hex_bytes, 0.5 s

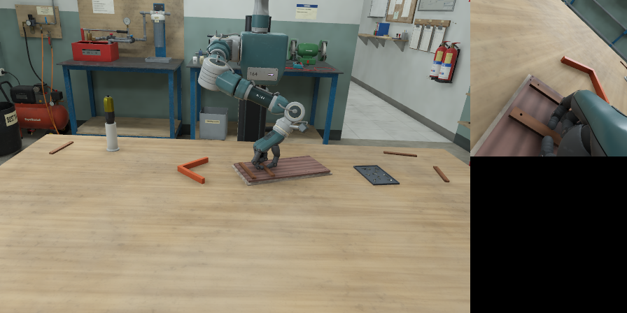R 125 515 1126, 0 100 -6, -94 -2 -34, 3, tips 17 34 106, 18 60 107, 6 45 63, -10 43 56, -22 42 51. Base. Camera 527, 2 38 92, 100 -4 0

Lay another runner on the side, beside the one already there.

801802809800800800E2A7FE79180C7ED86F80D8007FD82B8077EC8347FD7F3819800800800
